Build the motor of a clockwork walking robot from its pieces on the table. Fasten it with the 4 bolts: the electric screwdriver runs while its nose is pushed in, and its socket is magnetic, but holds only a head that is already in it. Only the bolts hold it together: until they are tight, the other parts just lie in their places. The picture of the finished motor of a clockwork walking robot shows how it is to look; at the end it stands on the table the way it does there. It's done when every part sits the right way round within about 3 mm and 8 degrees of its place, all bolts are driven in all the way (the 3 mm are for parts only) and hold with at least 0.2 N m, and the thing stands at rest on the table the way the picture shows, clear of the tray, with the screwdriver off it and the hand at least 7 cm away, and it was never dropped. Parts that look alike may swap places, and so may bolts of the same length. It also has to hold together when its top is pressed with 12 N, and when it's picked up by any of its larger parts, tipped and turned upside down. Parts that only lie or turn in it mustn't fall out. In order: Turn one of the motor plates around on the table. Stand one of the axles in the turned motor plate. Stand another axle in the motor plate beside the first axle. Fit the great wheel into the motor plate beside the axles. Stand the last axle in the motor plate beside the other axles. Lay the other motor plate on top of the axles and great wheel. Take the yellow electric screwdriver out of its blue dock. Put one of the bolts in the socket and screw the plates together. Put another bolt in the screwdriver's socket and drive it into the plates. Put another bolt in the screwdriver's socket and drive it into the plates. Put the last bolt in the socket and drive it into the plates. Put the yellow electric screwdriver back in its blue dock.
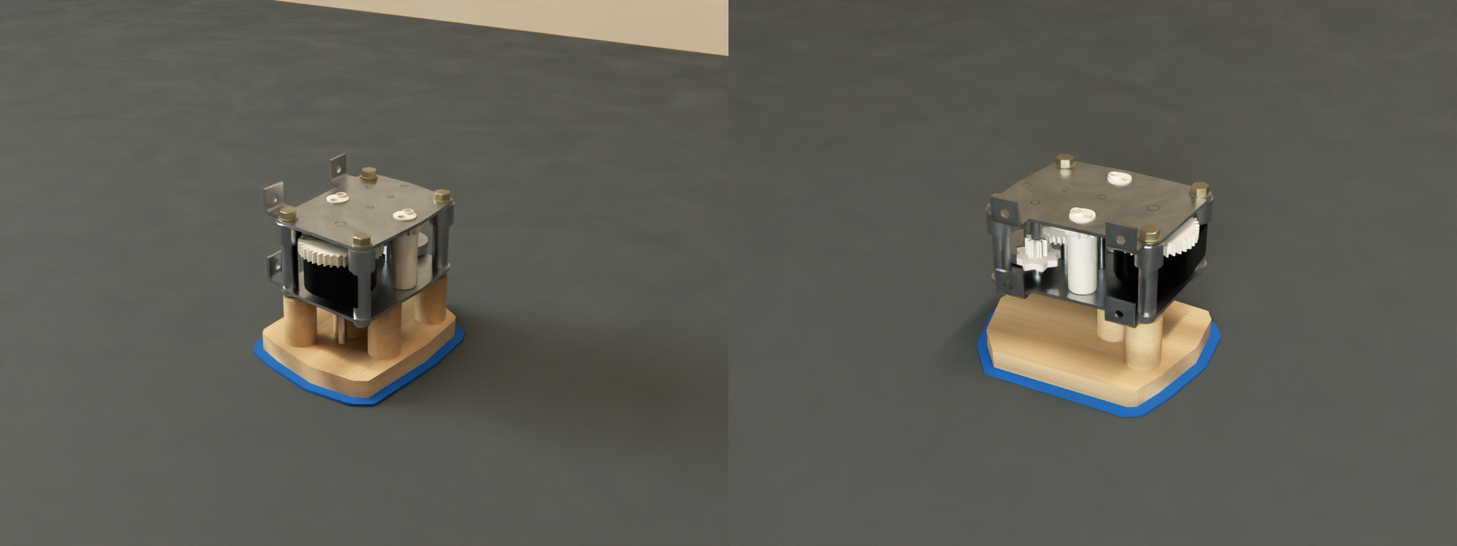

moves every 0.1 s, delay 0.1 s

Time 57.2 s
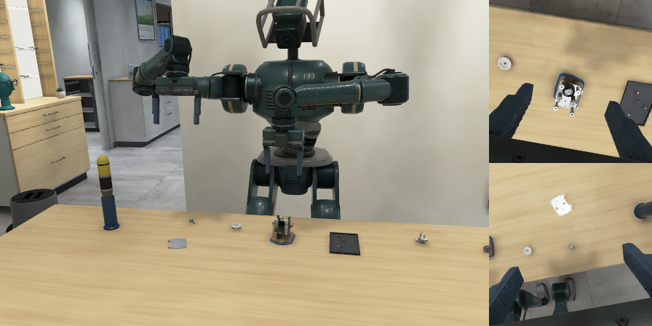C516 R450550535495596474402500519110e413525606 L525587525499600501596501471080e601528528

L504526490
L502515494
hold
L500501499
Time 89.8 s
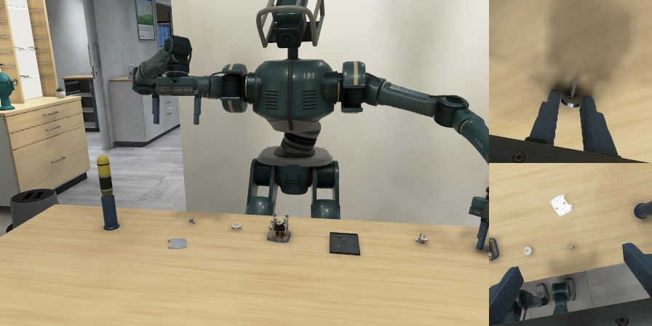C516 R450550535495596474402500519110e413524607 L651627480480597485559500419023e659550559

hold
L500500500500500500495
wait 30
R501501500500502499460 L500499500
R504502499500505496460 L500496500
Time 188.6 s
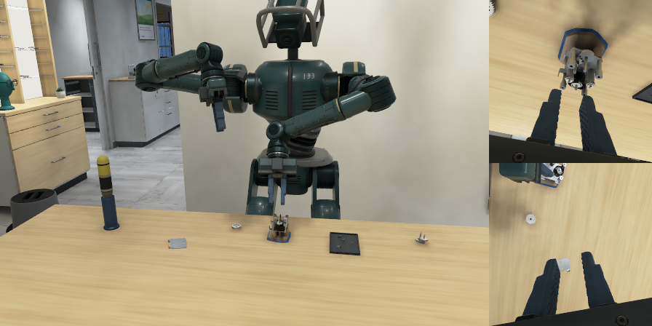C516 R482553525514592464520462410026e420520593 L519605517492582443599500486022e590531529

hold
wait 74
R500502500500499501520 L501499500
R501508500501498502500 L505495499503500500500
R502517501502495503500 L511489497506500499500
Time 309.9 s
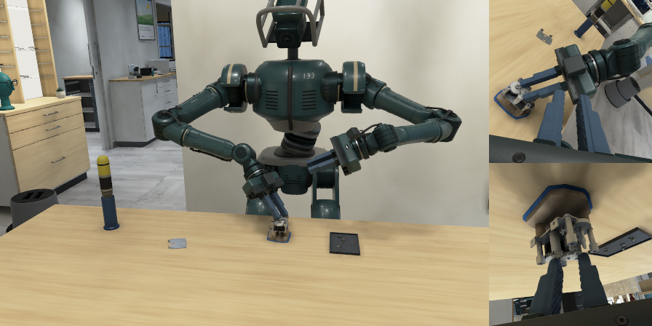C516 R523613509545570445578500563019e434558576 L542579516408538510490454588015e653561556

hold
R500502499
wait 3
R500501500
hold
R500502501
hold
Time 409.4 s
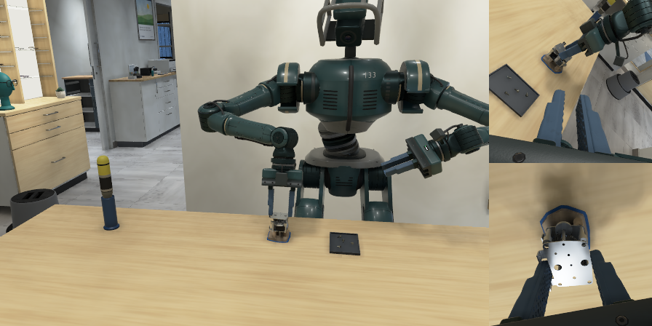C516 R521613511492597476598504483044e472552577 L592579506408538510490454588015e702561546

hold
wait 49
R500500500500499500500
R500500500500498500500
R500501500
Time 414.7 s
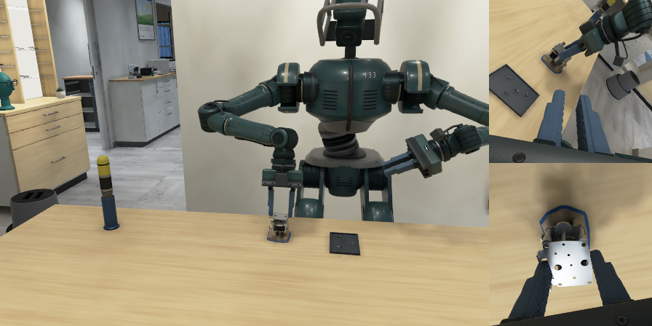C516 R521614511492597476599504484044e472553577 L592579506408538510490454588015e702561546

R500502500
R500502500
R500502500
hold
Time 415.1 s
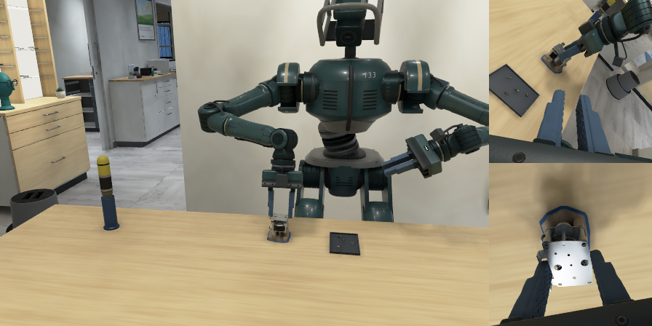C516 R521614511492597476599504485044e472553577 L592579506408538510490454588015e702561546

R500501500
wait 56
R500501501500501500500
hold
R500500501499501500500
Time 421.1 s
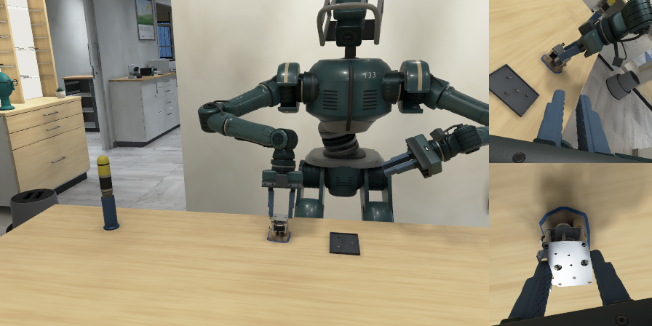C516 R522614511492597476599504484044e472553577 L592579506408538510490454588015e702561546

hold
hold
hold
hold
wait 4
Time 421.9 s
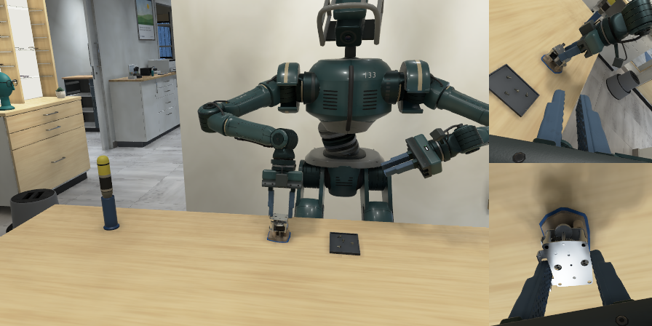C516 R522614512492597475598504483044e472553578 L592579506408538510490454588015e702561546

hold
hold
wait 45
R499500500
hold
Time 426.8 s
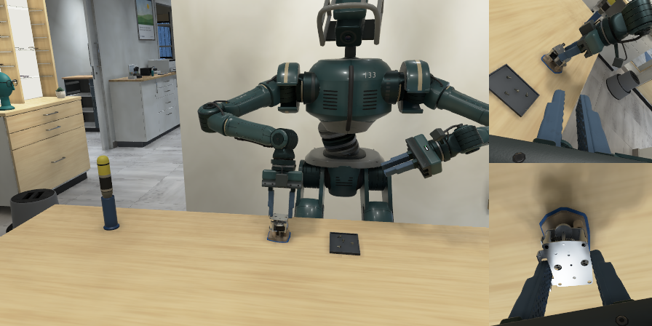C516 R521614512492597475598504483044e472553578 L592579506408538510490454588015e702561546

hold
hold
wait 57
R500500499
hold
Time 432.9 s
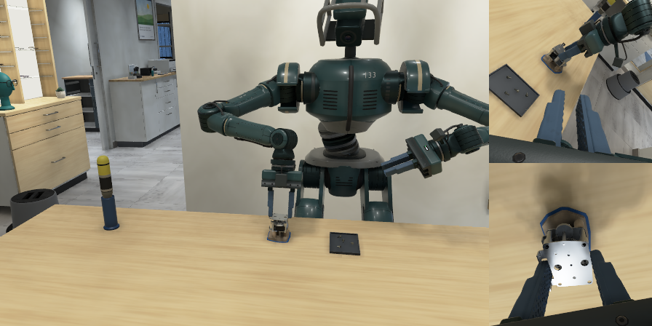C516 R521614511492597475598504483044e472553578 L592579506408538510490454588015e702561546

hold
hold
hold
hold
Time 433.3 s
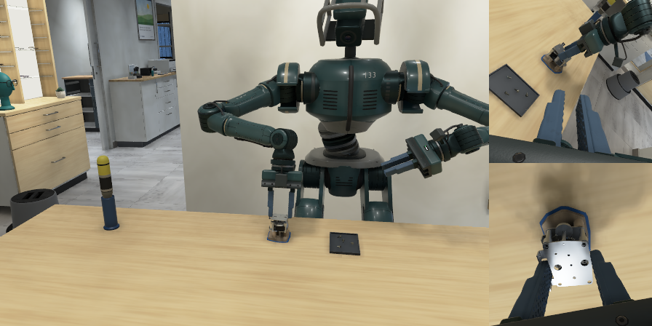C516 R521614511492597475598504483044e472553578 L592579506408538510490454588015e702561546

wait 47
R500501500
R500502500
R500504500
hold
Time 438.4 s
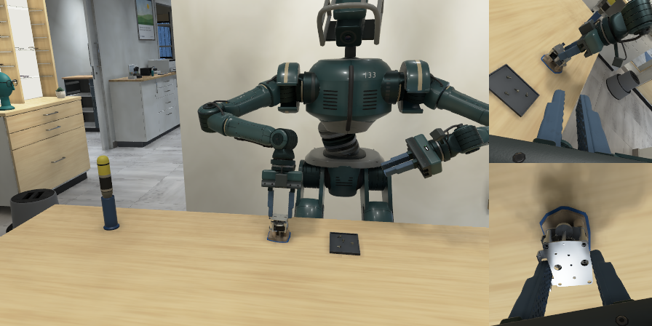C516 R521614511492597475598504483044e472553577 L592579506408538510490454588015e702561546

R500504500
hold
hold
hold
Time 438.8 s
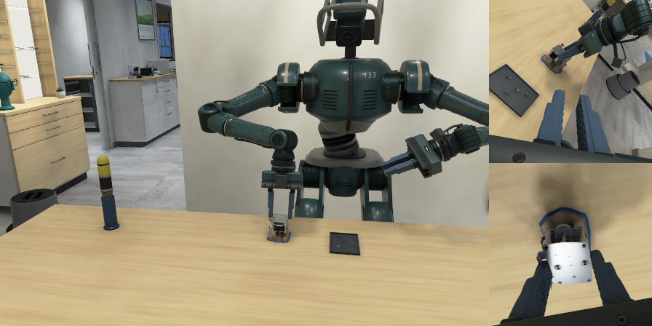C516 R521615511492597475598503483044e472553578 L592579506408538510490454588015e702561546

hold
hold
hold
hold
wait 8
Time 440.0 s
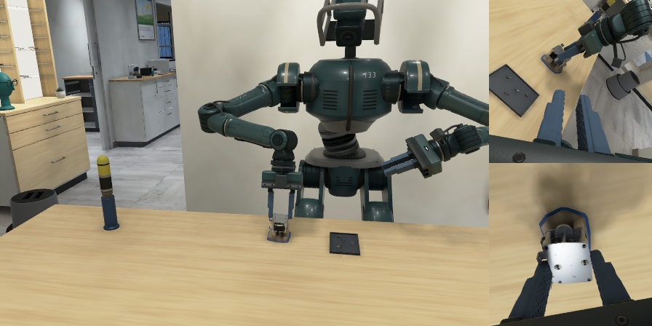C516 R521615511492597475598503483044e472553578 L592579506408538510490454588015e702561546

hold
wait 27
R500502500500500501500
hold
hold
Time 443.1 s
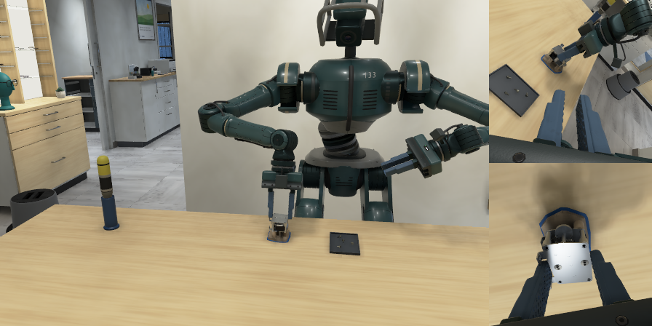C516 R521615511492597475598504483044e472553577 L592579506408538510490454588015e702561546

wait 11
R500503500
hold
hold
R500503501
hold
hold
hold
R500503500
hold
hold
R500503499
hold
R500503500
hold
hold
hold
hold
hold
Re501508502
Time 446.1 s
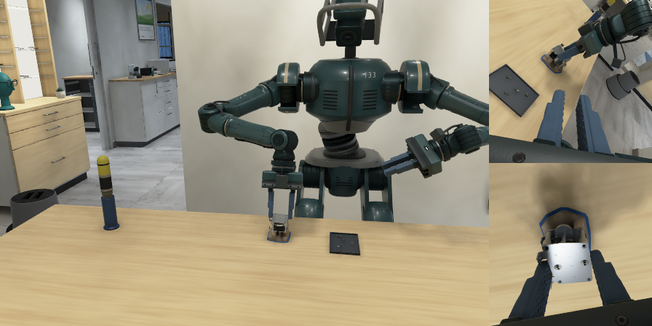C516 R521615511492596475598504483044e472553577 L592579506408538510490454588015e702561546

hold
hold
hold
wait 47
R500503500501500500514
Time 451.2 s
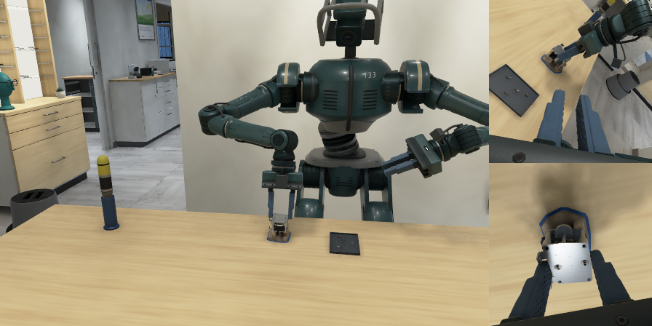C516 R521615511492596475598504483044e472555578 L592579506408538510490454588015e702561546

R500503500501500500505
R500502500500500500500
hold
hold
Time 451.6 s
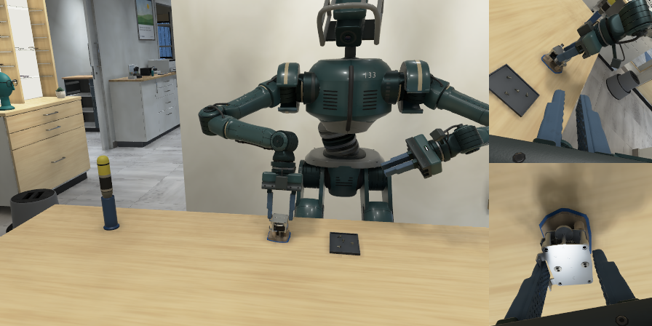C516 R521616511492597476598504483049e473555578 L592579506408538510490454588015e702561546

R500498500
R500496500
R500493500
R500490500
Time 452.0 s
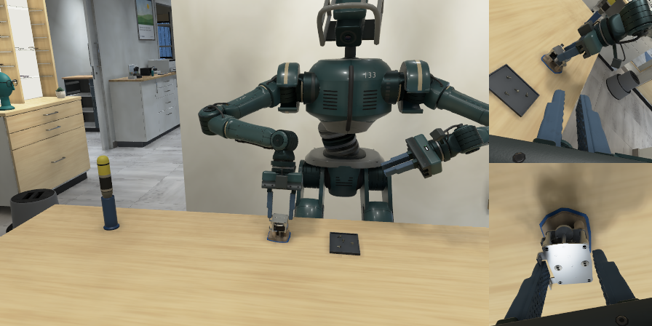C516 R521615511492597475598504483049e472555578 L592579506408538510490454588015e702561546

R500484501
R501481502500500500515
R501483502
R500489501
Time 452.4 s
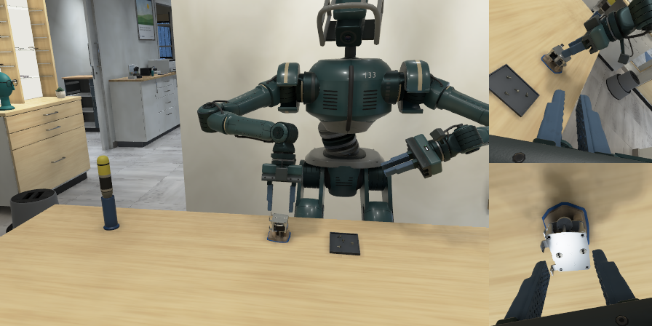C516 R522609512492597475598504483051e472553578 L592579506408538510490454588015e702561546

R500495500
hold
hold
hold
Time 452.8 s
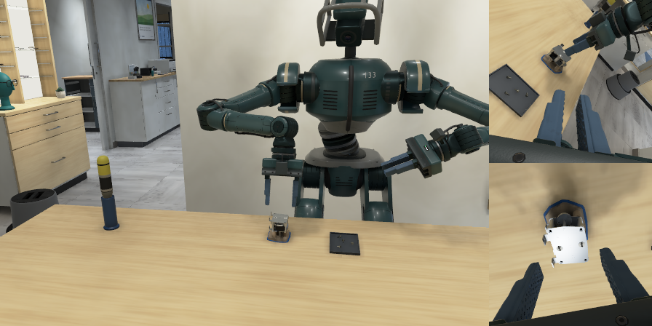C516 R522606512492597475598504483064e471551578 L592579506408538510490454588015e702561546

R500500500
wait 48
B500496500
B500491500
B500485500
B500480500
B500475500
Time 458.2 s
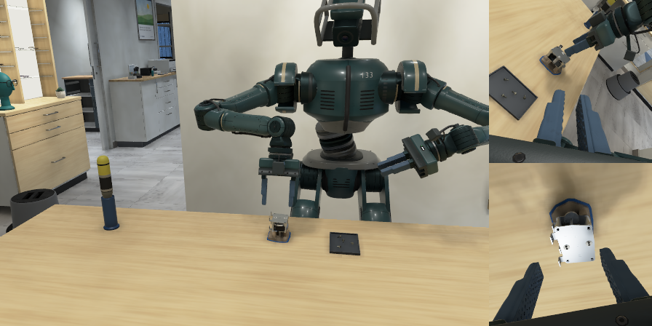C516 R517606513492597475598504483064e466551579 L587579507408538510490454588015e696561547

B500471500
B500468500
B500466500
B500464500
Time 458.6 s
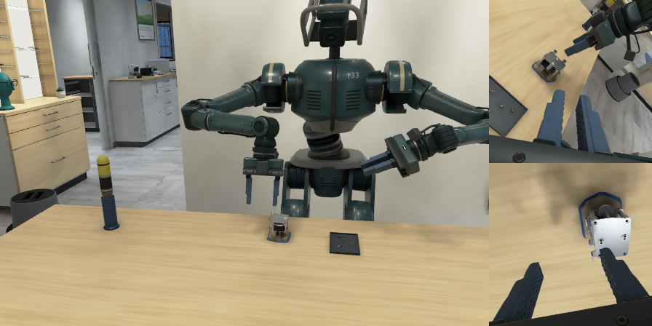C516 R505606516492597475598504483064e453551581 L575579509408538510490454588015e683561550

B500463500
B500464500
B500465500
B500467500
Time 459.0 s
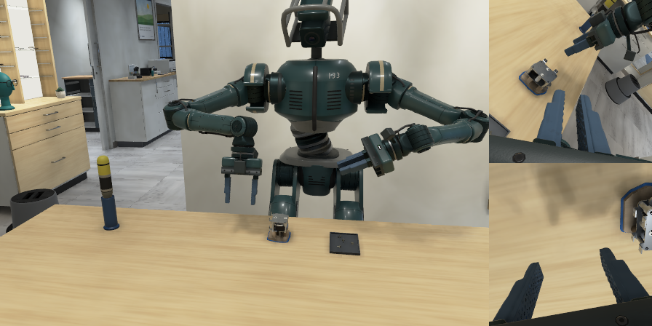C516 R491606518492597475598504483064e441551584 L561579512408538510490454588015e671561552

B500470500
B500474500
B500478500
B500482500
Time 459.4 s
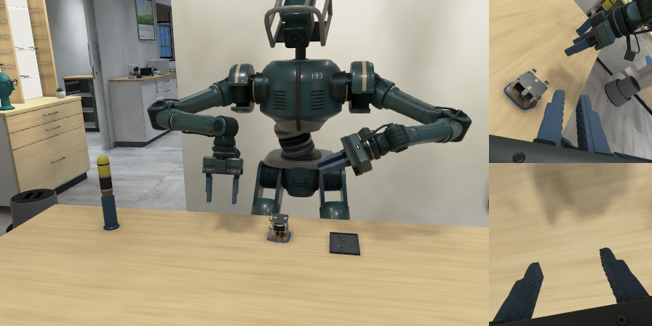C516 R477606521492597475598504483064e426551587 L547579515408538510490454588015e656561555

B500488500
B500494500
hold
hold
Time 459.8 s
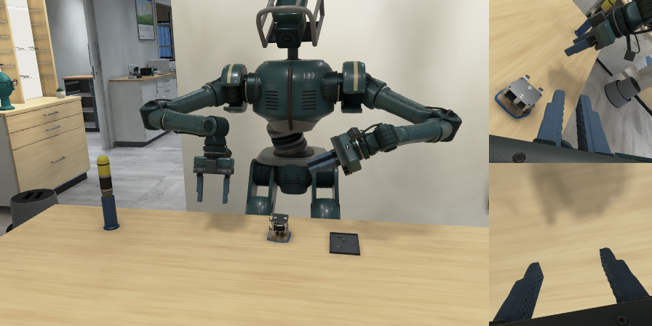C516 R473606522492597475598504483064e423551588 L543579516408538510490454588015e653561556

hold
hold
hold
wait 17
R496498500500502499500
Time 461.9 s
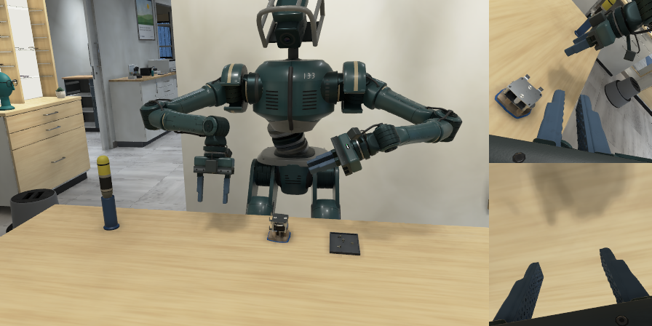C516 R473606522492597475598504483064e423551588 L543579516408538510490454588015e653561556

R490495501500505498500
R480490503501511497500
R469484504502517496500
R461479505502522494500
